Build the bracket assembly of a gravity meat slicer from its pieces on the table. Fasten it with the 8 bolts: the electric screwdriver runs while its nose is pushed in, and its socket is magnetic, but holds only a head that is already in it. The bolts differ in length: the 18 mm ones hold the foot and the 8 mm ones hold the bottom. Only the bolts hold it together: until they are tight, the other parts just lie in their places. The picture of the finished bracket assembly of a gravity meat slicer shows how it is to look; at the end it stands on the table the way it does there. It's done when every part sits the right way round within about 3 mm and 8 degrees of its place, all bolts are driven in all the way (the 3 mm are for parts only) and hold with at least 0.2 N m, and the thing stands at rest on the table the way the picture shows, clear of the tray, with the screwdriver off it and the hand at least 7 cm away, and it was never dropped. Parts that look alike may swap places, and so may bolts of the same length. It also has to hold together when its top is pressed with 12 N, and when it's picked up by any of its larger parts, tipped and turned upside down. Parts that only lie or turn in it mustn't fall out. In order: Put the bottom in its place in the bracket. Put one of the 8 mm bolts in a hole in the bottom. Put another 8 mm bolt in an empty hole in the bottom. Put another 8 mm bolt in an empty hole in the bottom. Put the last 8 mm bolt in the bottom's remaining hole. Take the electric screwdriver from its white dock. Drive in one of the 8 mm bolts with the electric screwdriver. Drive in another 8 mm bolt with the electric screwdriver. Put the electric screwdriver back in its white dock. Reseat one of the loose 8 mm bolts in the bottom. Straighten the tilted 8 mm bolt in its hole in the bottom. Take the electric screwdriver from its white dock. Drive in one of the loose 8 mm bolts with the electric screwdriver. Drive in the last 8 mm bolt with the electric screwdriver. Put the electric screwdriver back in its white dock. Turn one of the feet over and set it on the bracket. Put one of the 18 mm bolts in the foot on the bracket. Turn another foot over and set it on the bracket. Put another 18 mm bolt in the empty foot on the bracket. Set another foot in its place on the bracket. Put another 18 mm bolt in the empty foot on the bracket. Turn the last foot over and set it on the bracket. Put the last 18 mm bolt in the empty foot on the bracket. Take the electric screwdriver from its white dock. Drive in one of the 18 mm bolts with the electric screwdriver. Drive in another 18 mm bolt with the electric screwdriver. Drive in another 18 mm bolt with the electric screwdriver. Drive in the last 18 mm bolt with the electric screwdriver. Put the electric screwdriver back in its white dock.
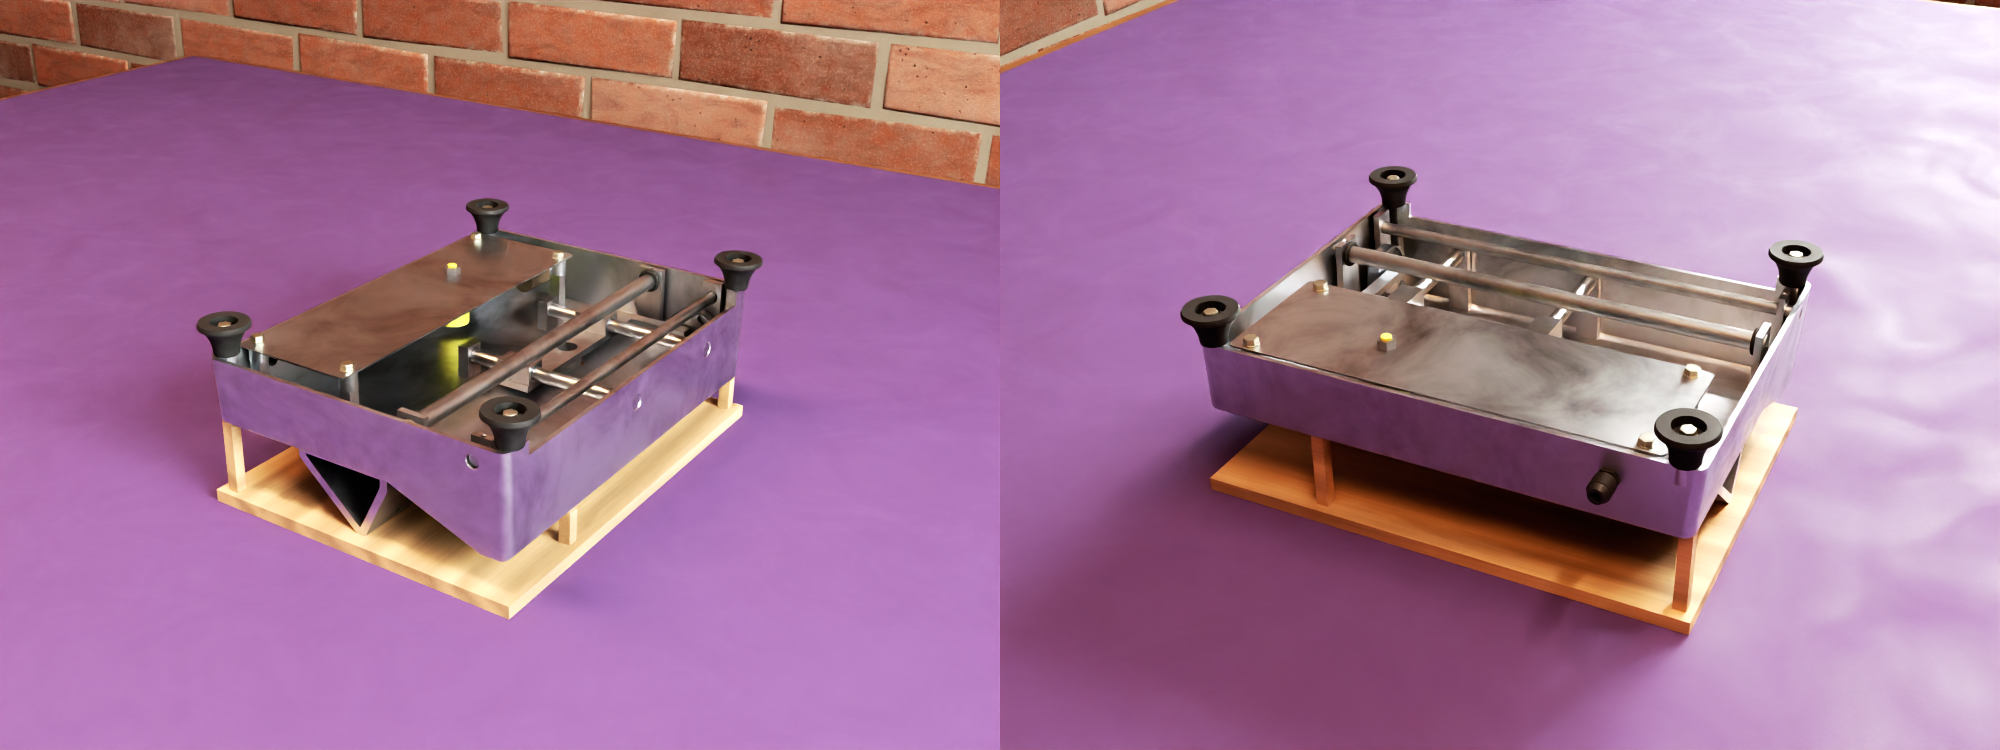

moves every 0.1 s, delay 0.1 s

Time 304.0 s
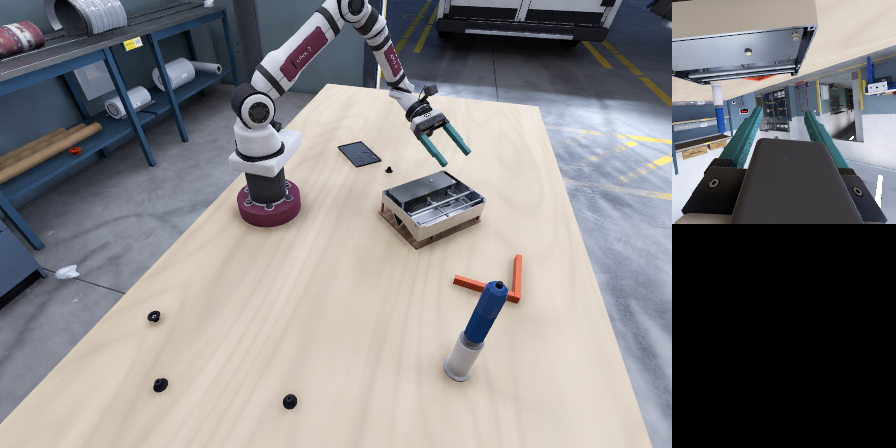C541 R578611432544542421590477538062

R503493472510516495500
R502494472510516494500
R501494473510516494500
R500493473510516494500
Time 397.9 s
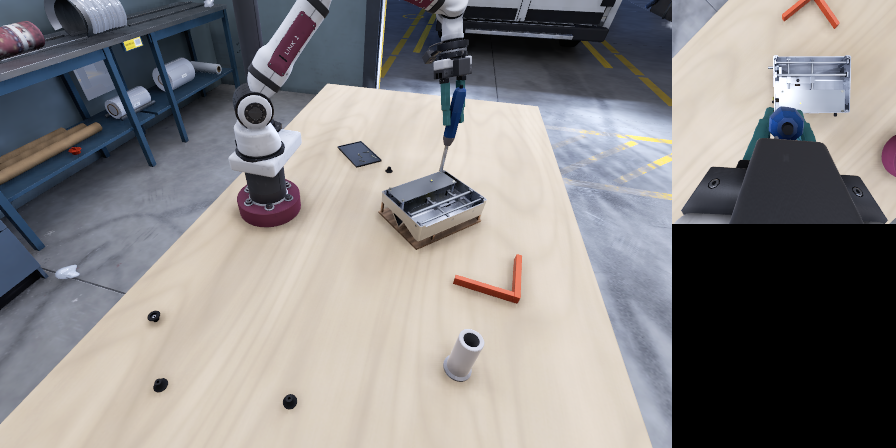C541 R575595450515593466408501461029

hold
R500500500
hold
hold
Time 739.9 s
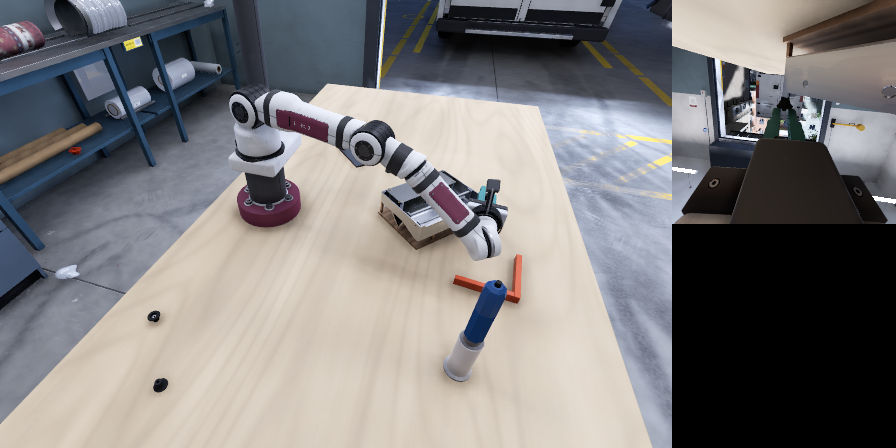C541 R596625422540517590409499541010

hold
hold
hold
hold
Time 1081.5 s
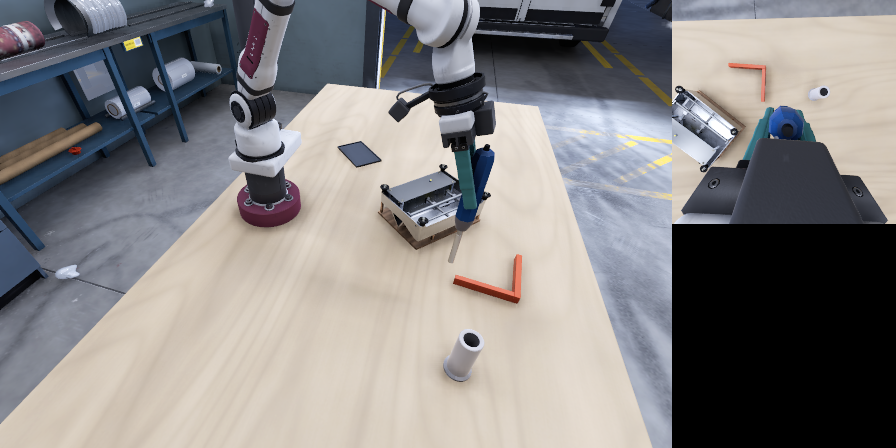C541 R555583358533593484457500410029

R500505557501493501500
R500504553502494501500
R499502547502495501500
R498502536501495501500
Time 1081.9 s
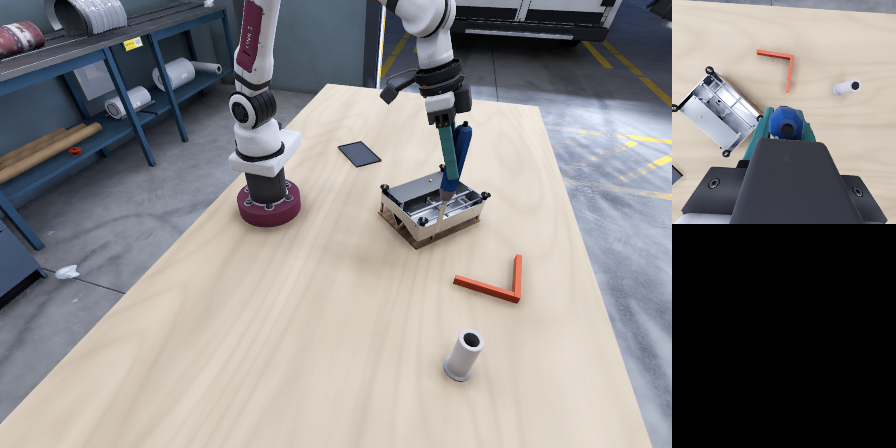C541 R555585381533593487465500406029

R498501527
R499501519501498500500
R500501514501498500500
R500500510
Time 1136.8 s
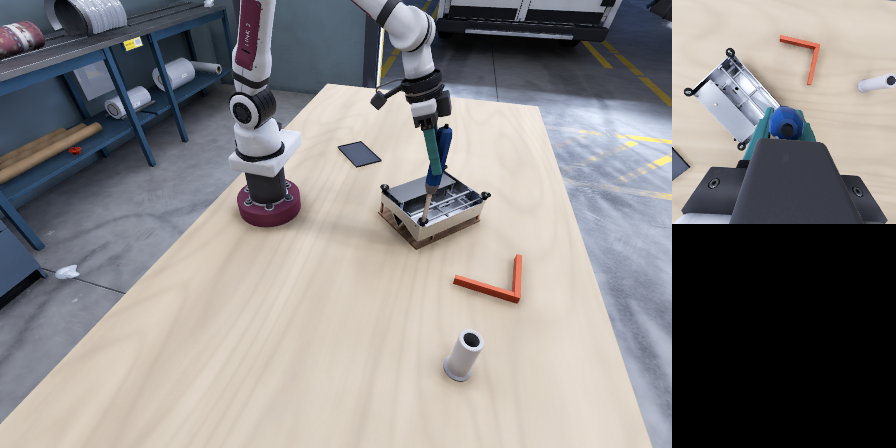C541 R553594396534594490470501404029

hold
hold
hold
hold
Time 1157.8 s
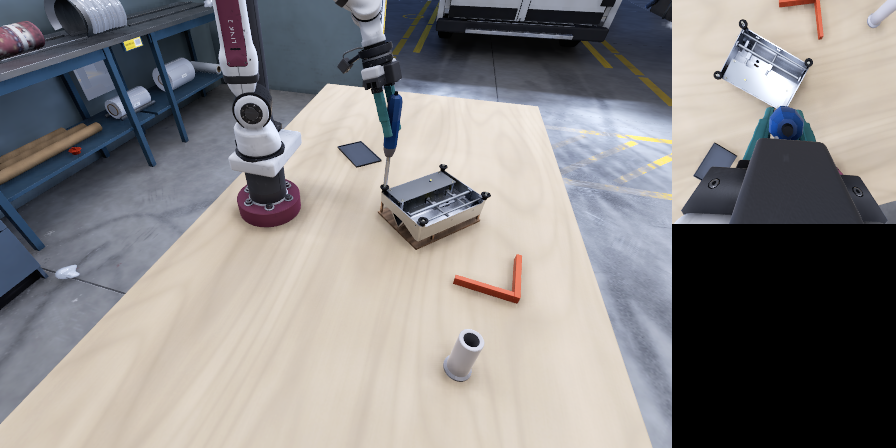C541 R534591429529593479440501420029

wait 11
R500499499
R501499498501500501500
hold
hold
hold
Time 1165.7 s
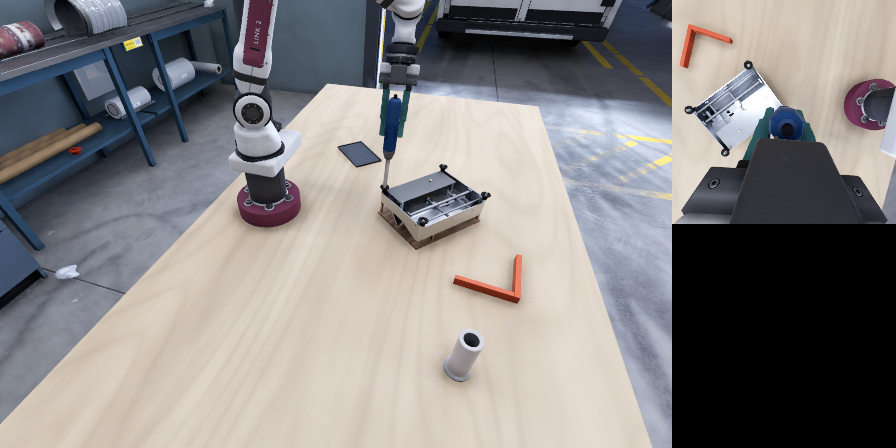C541 R533592427492594466403500522029

R500500500
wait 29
R500502500
R500503500
R500504500
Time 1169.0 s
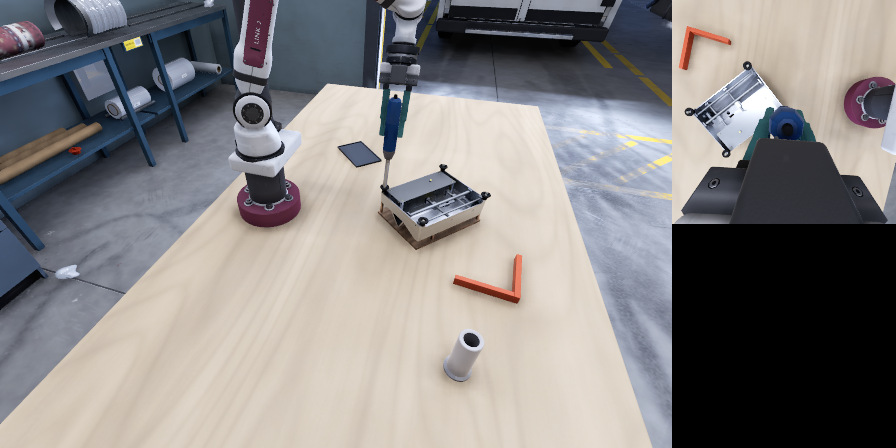C541 R533592427492594466403500523029

hold
R500503500
R500503500
R500504500
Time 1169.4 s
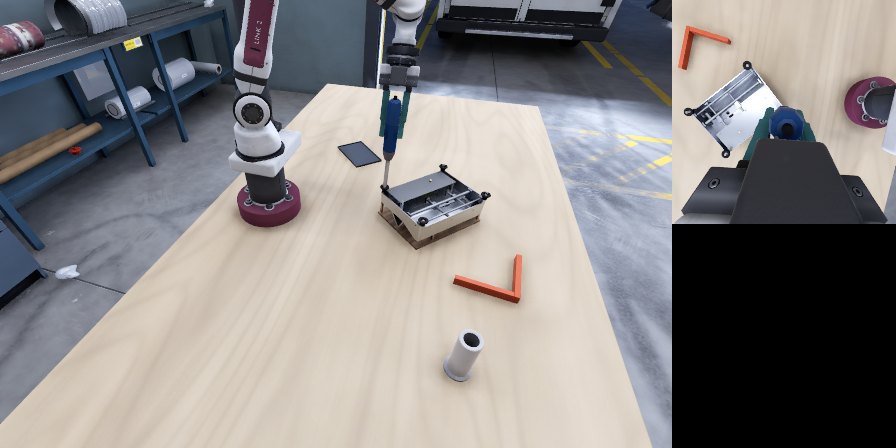C541 R533593427492594466403500523029

hold
hold
hold
R500503500
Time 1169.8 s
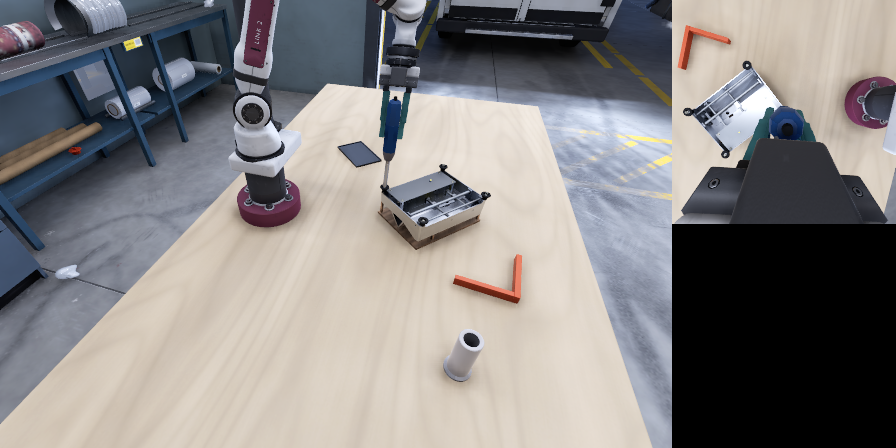C541 R533593427492594466403500523029

hold
hold
hold
hold
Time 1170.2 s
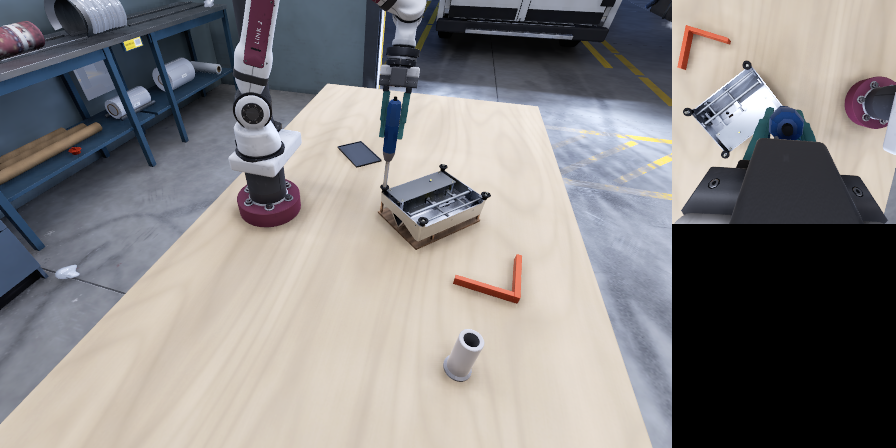C541 R533593427492594466403500523029

hold
hold
hold
R500503500
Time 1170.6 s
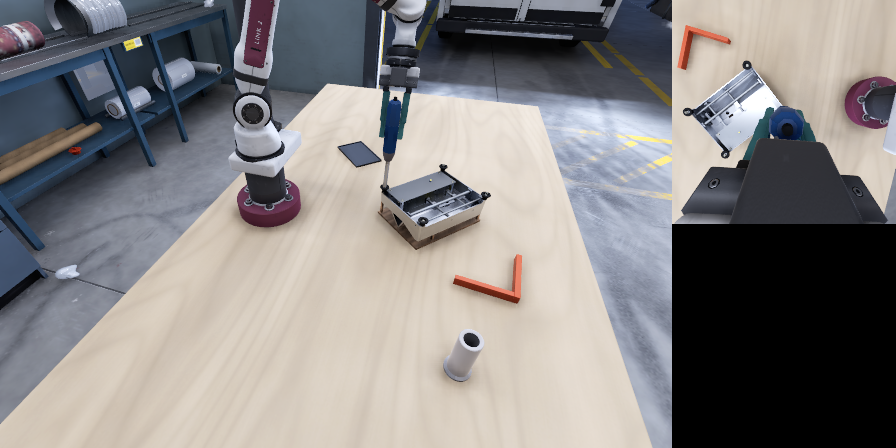C541 R533594427492594466403500523029

hold
hold
R500503500
hold
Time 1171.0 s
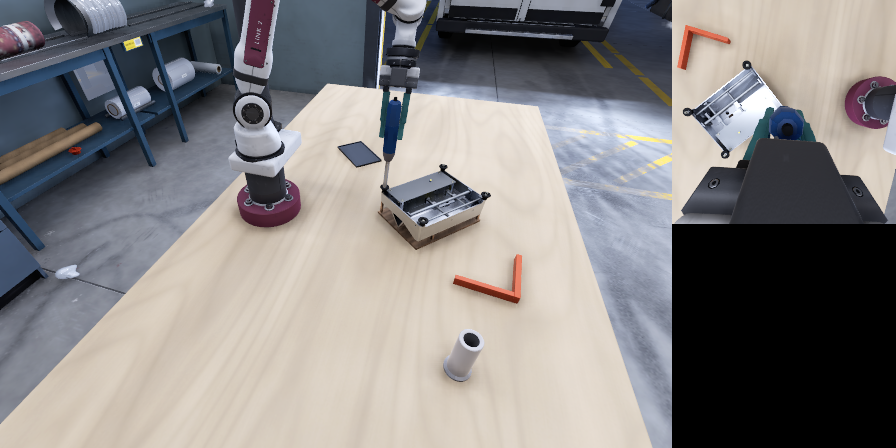C541 R533594427492594466403500523029

hold
hold
R500503500
hold
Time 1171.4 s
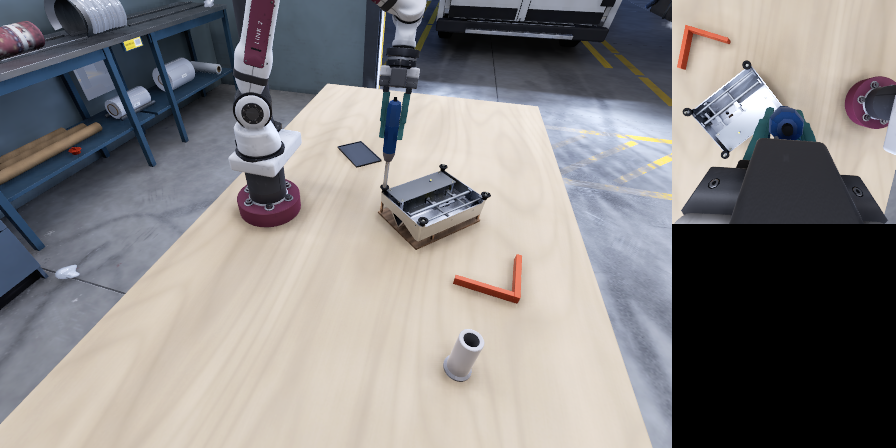C541 R533594427492594466403500523029

hold
R500503500
hold
hold
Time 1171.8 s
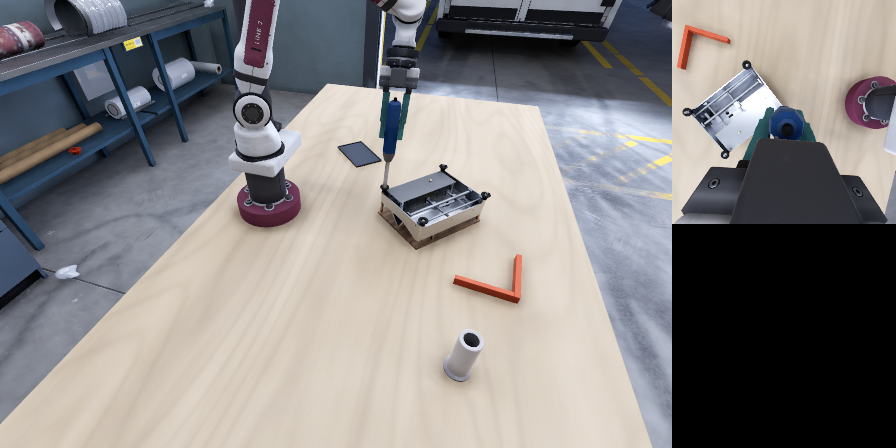C541 R533594427492594466403500523029

R500503500
hold
hold
R500503500
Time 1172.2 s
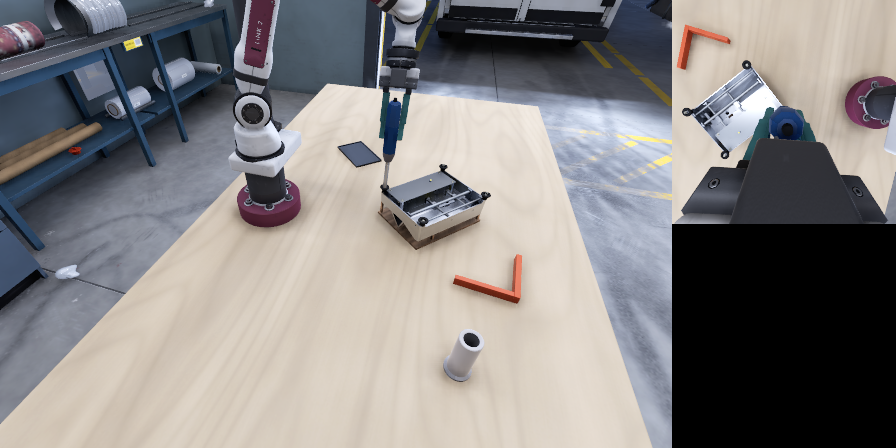C541 R533594427492594466403500523029

hold
hold
R500503500
hold
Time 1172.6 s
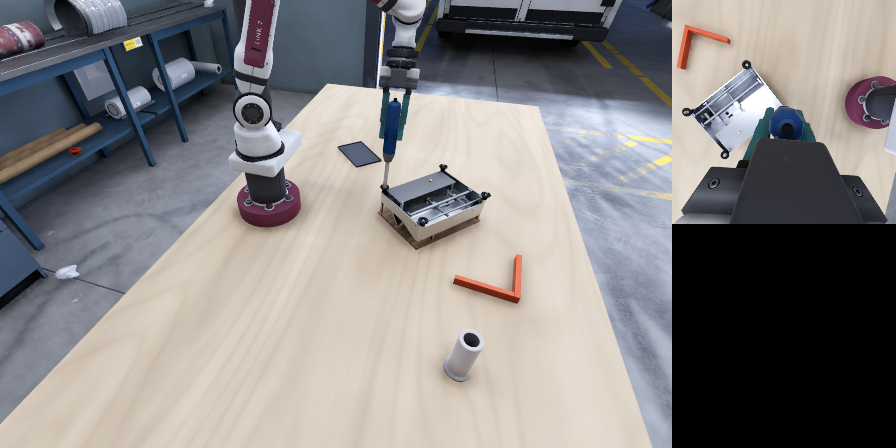C541 R533594427492594466403500523029

hold
R500503500
hold
hold
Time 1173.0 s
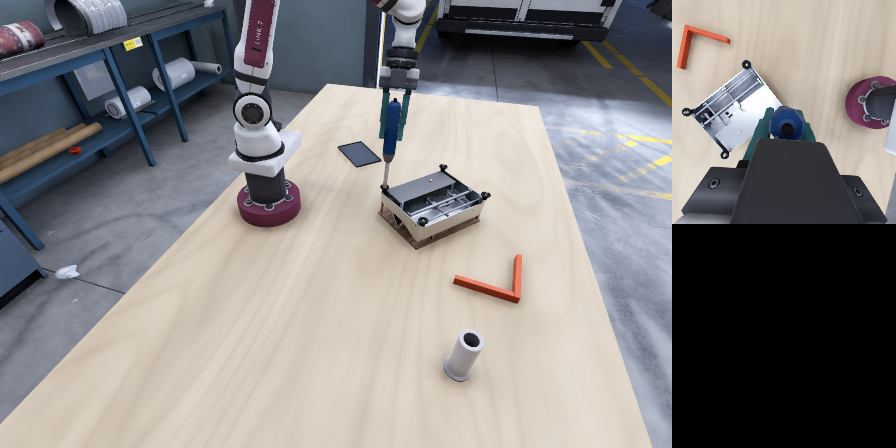C541 R533594427492594466403500523029

R500503500
hold
hold
R500503500
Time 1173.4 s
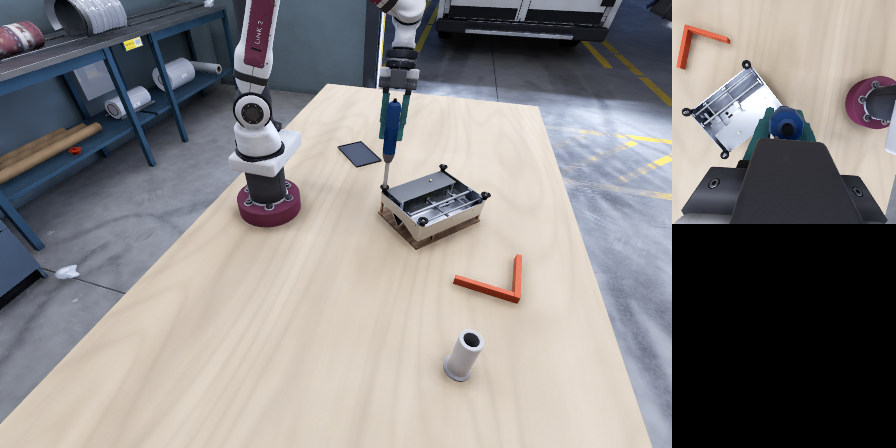C541 R533595427492594466403500523029

hold
hold
R500503500
hold
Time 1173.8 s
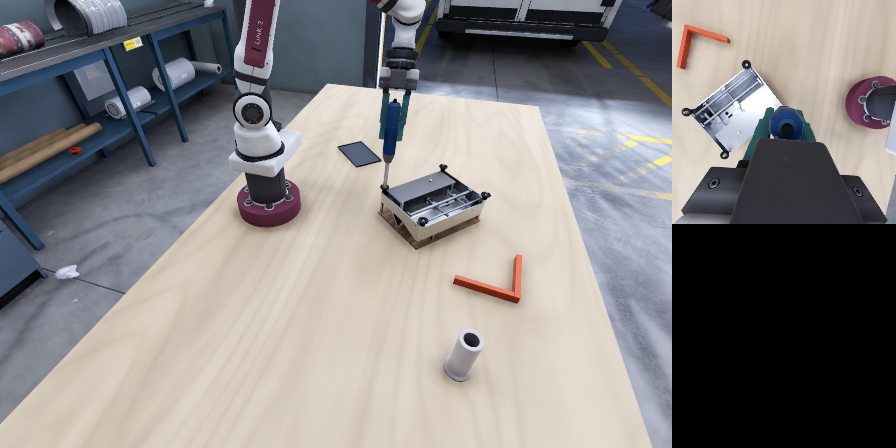C541 R533595427492594466403500523029

hold
R500503500
hold
hold
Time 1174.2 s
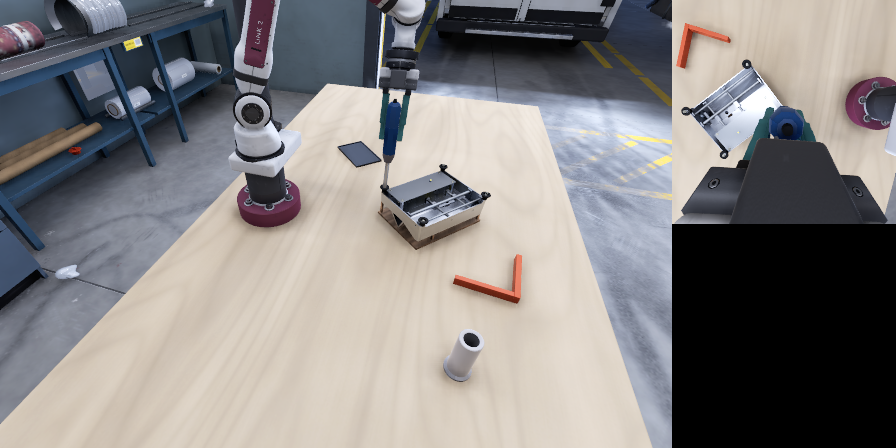C541 R533595427492594466403500522029

hold
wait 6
R500501500501498500500
R500498499501495500500
R500494500
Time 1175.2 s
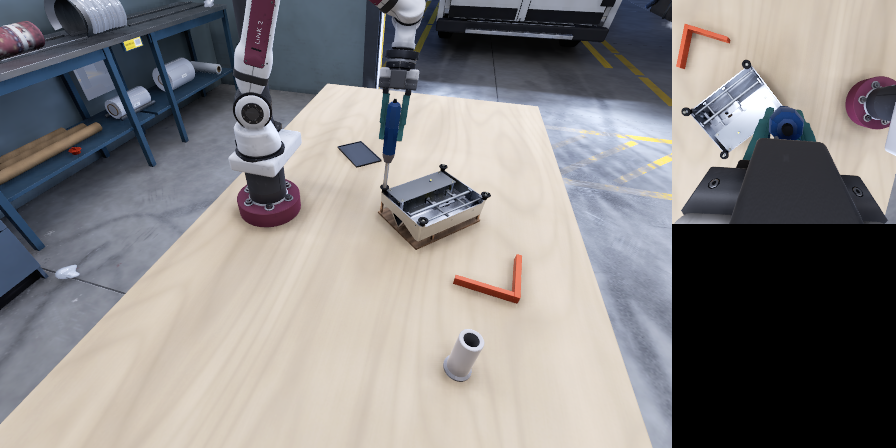C541 R533594427493594466402500521029

R500491500
R500492500
hold
hold
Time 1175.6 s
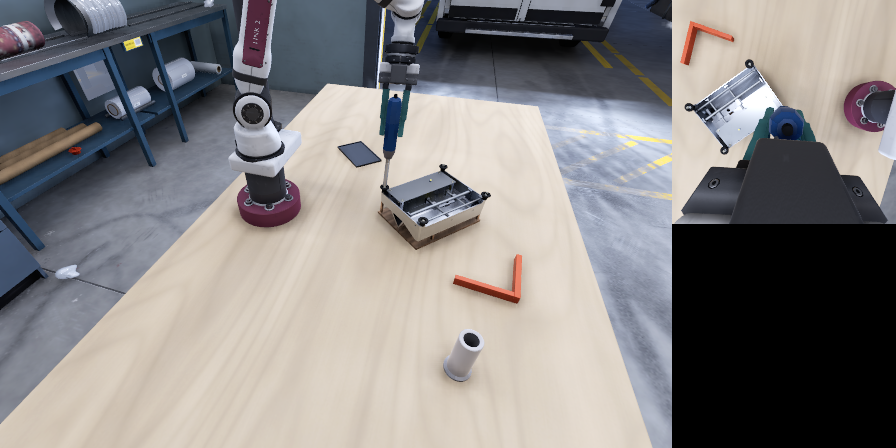C541 R533592427494594466402500519029

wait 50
R500498500
R501492501500499500500
R503487502500498500500
R510488505499494500500
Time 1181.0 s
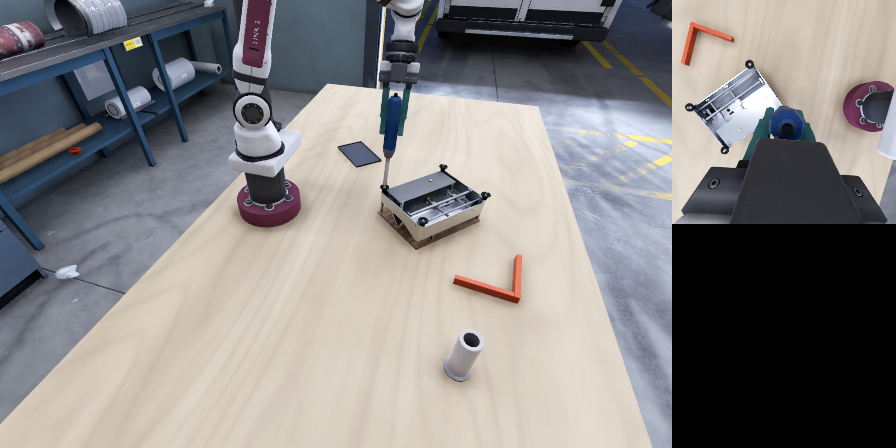C541 R533591427494594466402500518029

R517493509499490500500
R523497512500485500500
R527499515501482499500
R529499516500480499500
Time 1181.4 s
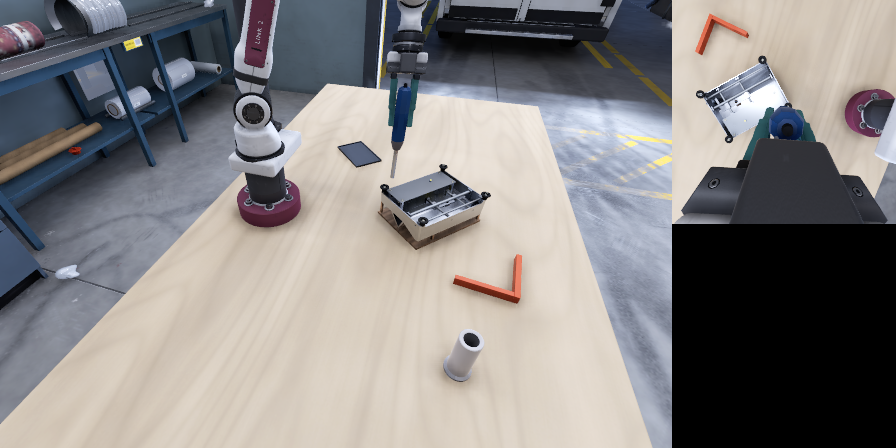C541 R539587430498594465400500505029

R531498516500479499500
R532499516500479499500
R532499516500480499500
R532498516500480499500
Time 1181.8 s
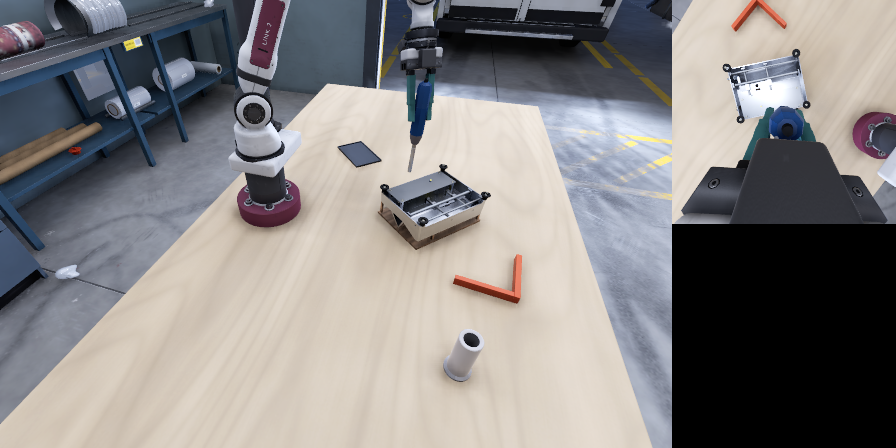C541 R552587437509594466403500476029

R532497516501479499500
R532499516501479499500
R530500516500480499500
R527500515500482499500
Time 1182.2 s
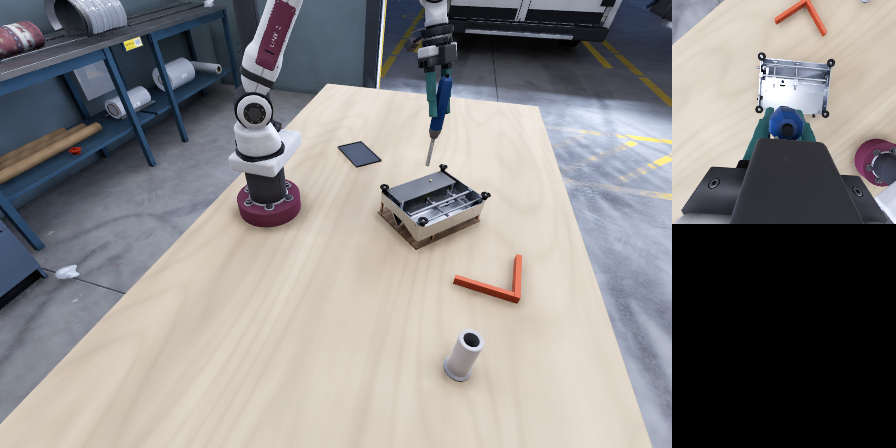C541 R567587445519594471416500446029

R524500513500484499500
R520499510500487499500
R515498507500491499500
R510498505500494500500
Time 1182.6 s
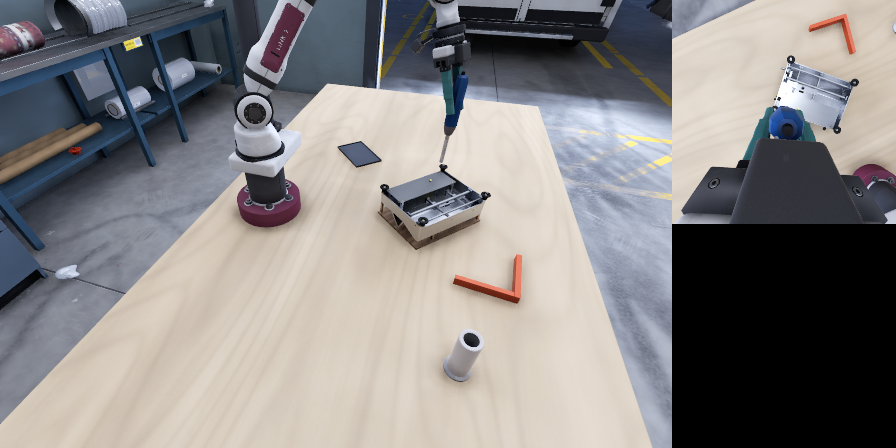C541 R576587450525593475429500430029

R507499503500495500500
R504499502
R503499501500498499500
R502499501
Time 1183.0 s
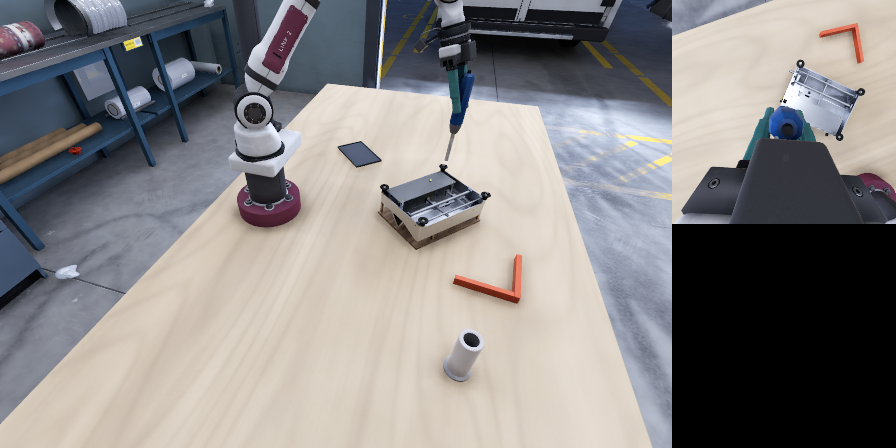C541 R578587451527593476433500426029

R502500501500499500500
R501501501
hold
R500500501
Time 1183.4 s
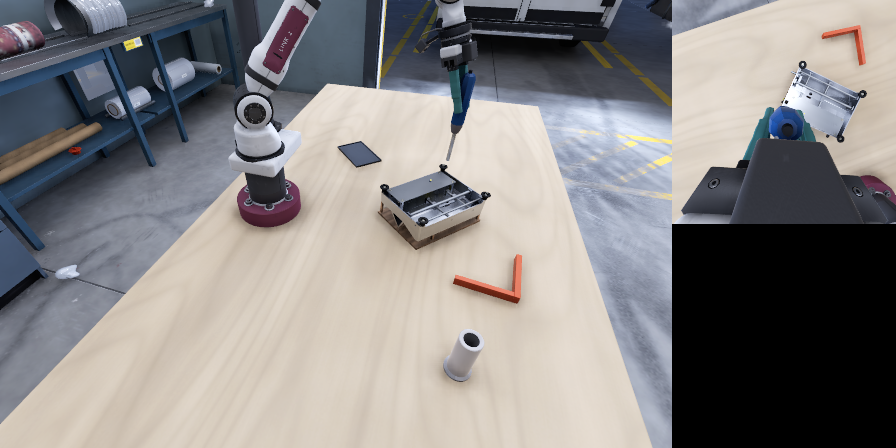C541 R579587452527593477434500425029

hold
hold
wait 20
R499499501
R498499502
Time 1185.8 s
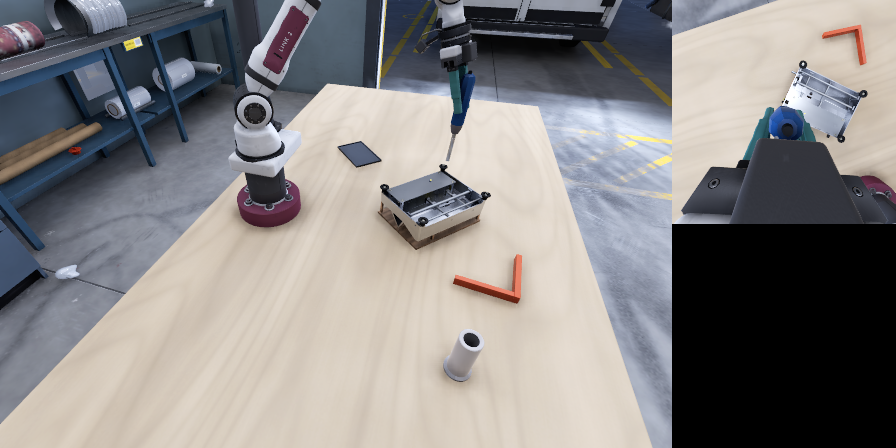C541 R579588452527593477434501425029

R498499502
hold
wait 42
R499500500
R499502501
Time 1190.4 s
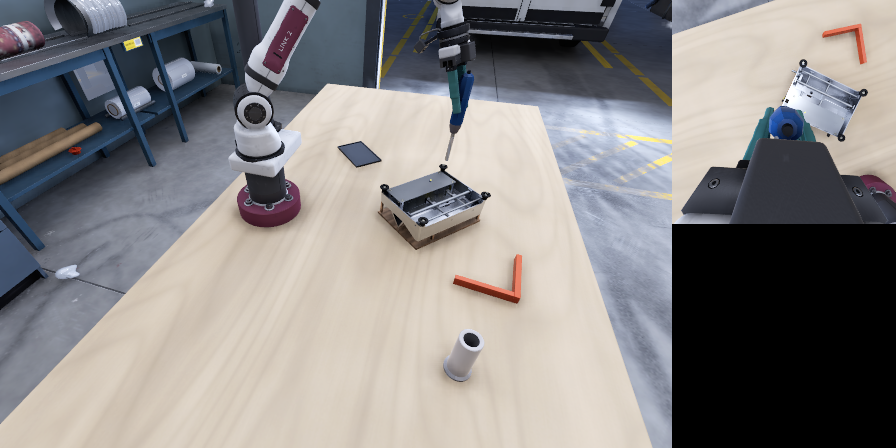C541 R579588452527593477434501425029

R499504501
R499505501
R498504501
R498503501
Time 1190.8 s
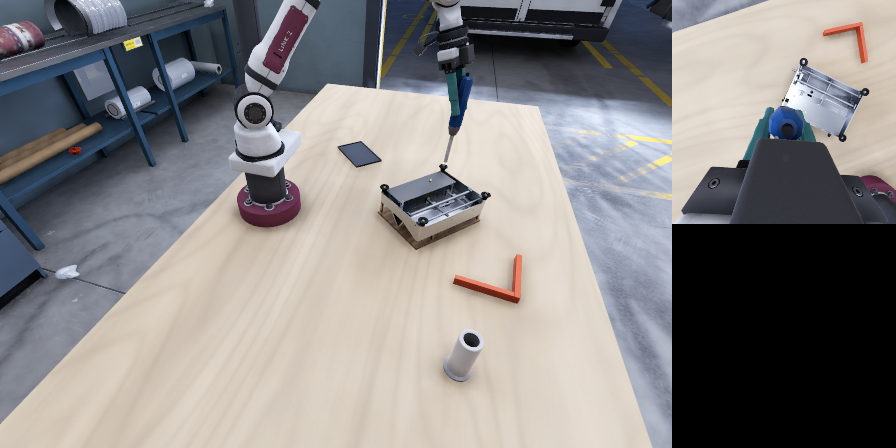C541 R578589453527593477434501425029

R499502501
R500501500
R500500500
hold
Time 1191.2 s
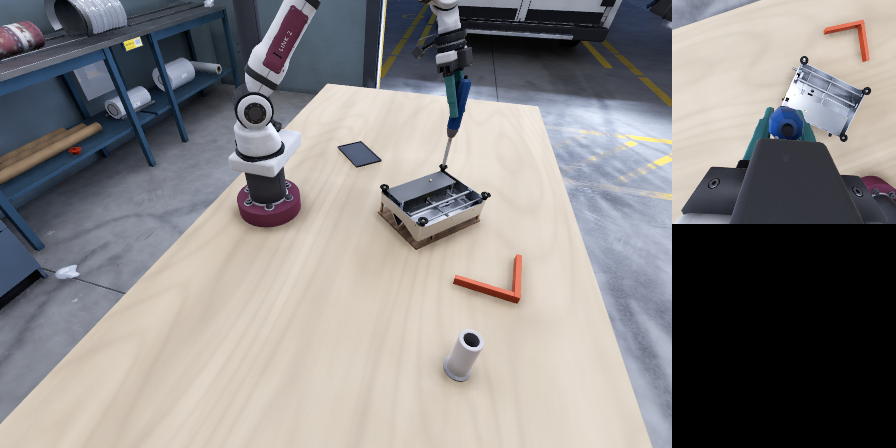C541 R578591453527593477434501425029

hold
hold
hold
hold
hold
hold
hold
hold
hold
hold
hold
hold
hold
hold
R499499500
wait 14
R499500500
R499502500
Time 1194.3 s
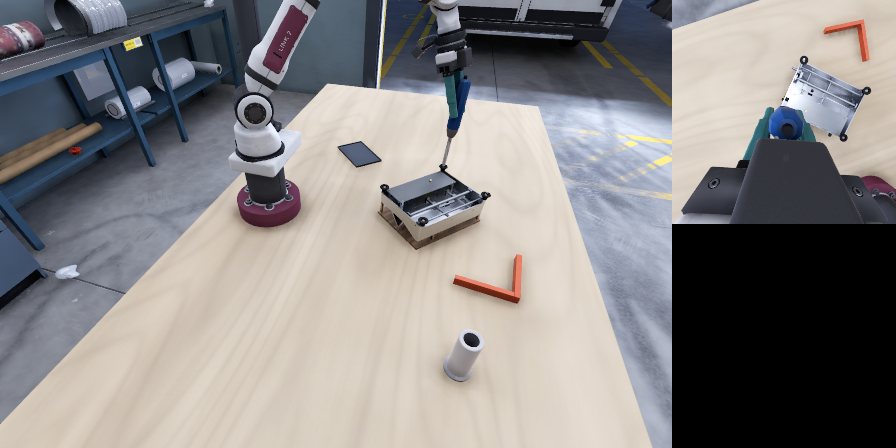C541 R578591453527593477434501425029

R500503500
R500502500
hold
hold
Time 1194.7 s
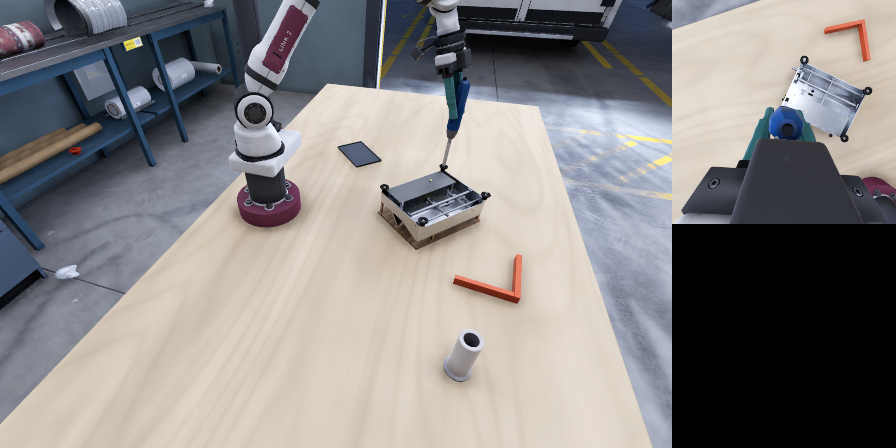C541 R578592453528593477434501425029

hold
hold
R500500500
hold
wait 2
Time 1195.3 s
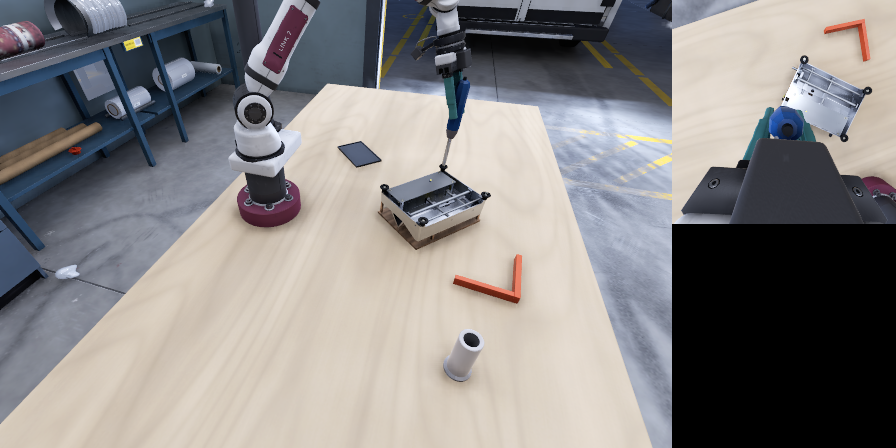C541 R578592453527593477434501425029

hold
hold
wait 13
R499500500500506500500
R499500500500514500500
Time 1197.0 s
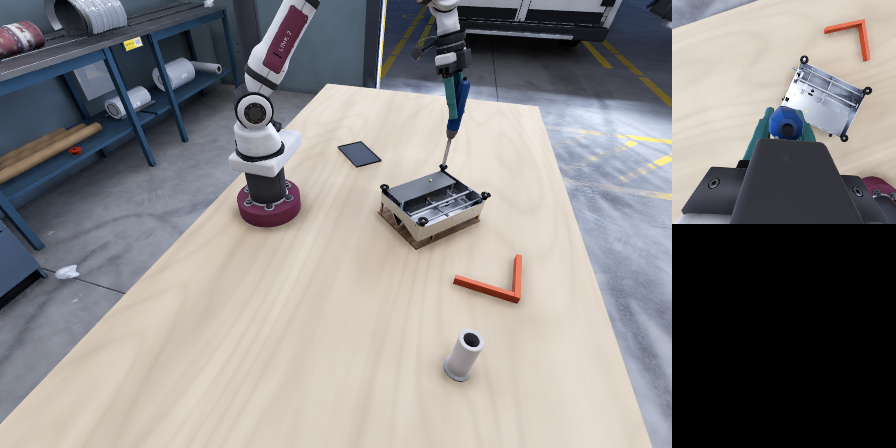C541 R578592453528593477434501425029

R500501500500519500500
R500501499501520500500
R500500499500520500500
R500500500500519500500
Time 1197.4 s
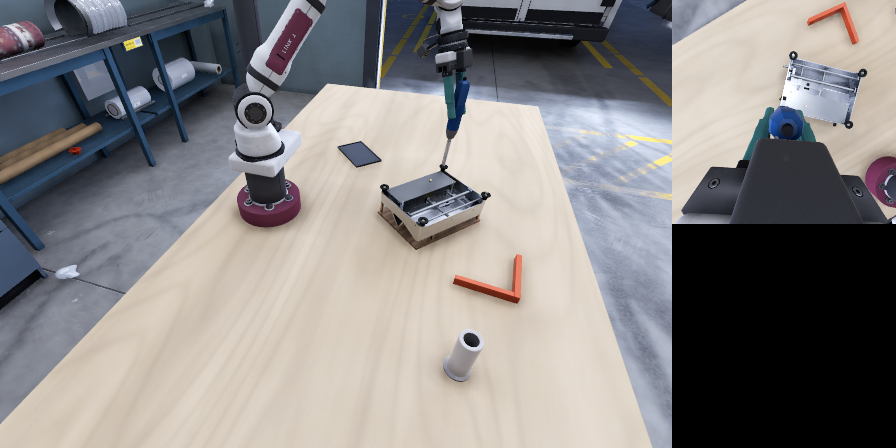C541 R577592453520593471416501446029

R500500500500519500500
R500500500500520499500
R500500500500520499500
R499500500500519500500
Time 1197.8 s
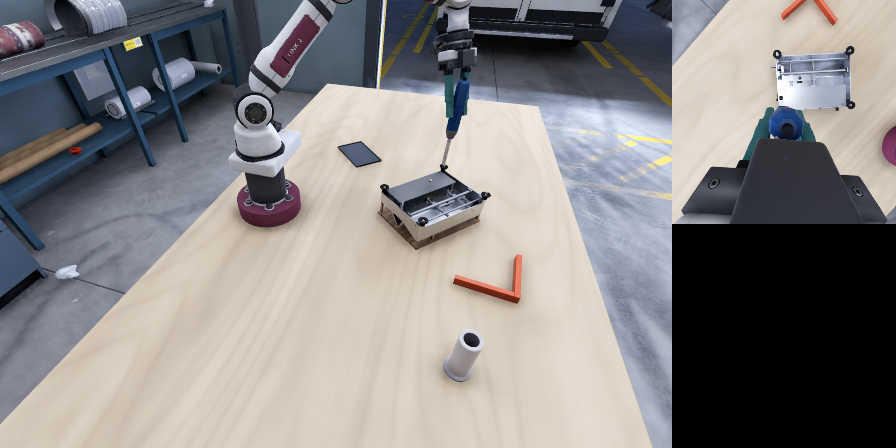C541 R577592452511593466404501472029

R499500499500519500500
R499500499500520500500
R500499500500520499500
R500500500500519499500
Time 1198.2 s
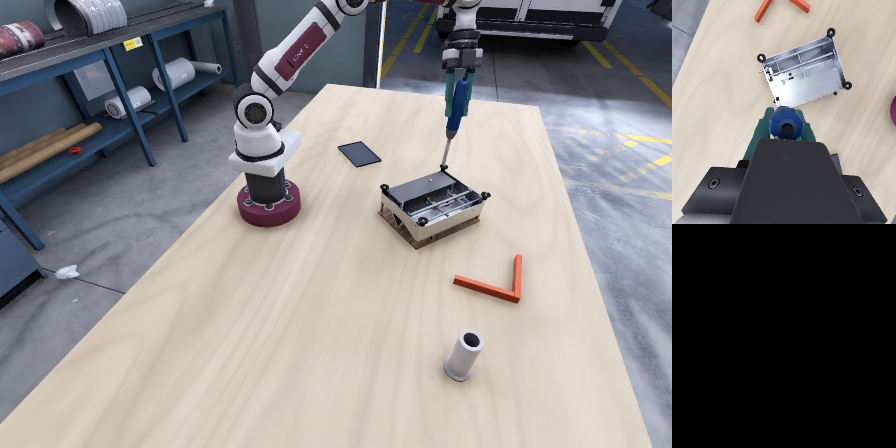C541 R577592452502593464400500497029

R500500500500519500500
R499500500500519500500
R499500500500513500500
R500500500
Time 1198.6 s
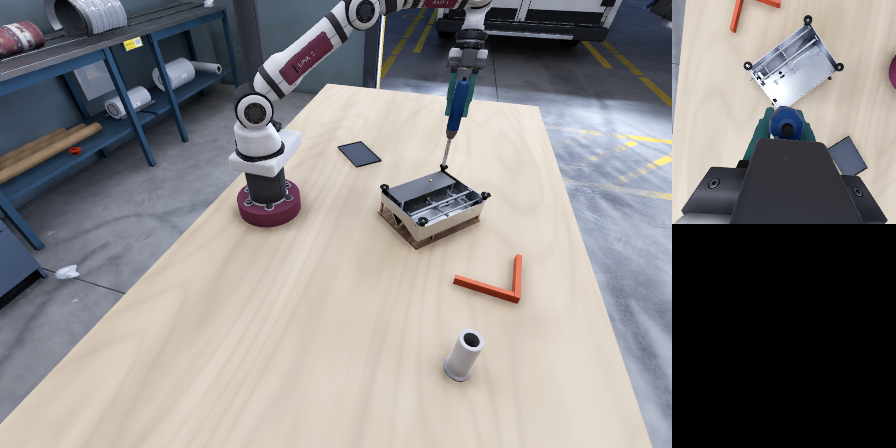C541 R576592452491594466404501528029

R500500500500501500500
hold
hold
hold
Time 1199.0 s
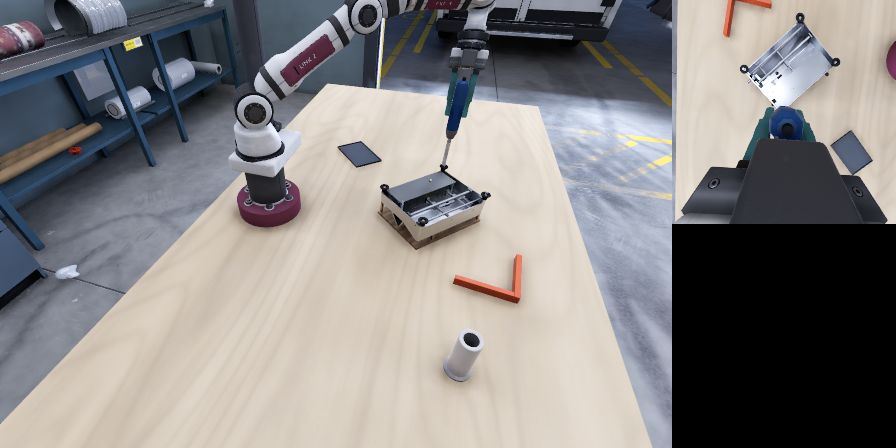C541 R576592452490594466404501530029

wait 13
R500500500500499500500
R501500500500492500500
R501500500500485500500
R501500500500481500500
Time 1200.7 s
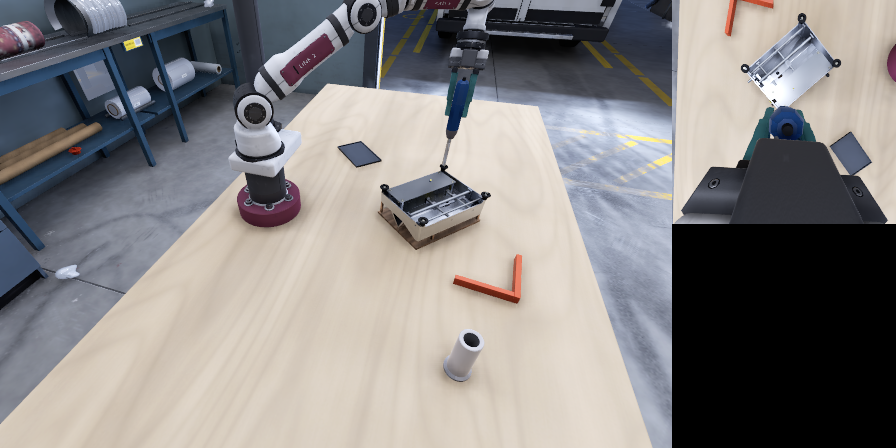C541 R576592452492594466403501525029

R501500500500480500500
R501500500500480500500
R501500500500480500500
R501500500500481501500
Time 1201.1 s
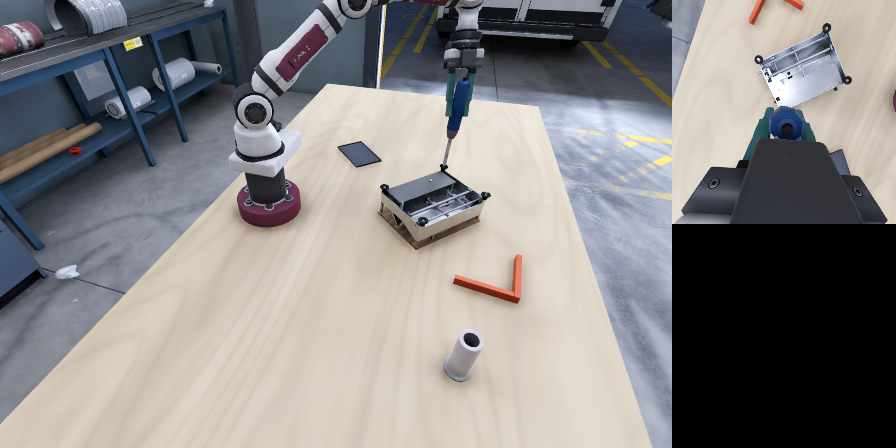C541 R577592452504593465400502493029

R501500500500481501500
R500500501500481500500
R500500501500480500500
R500500501500480501500
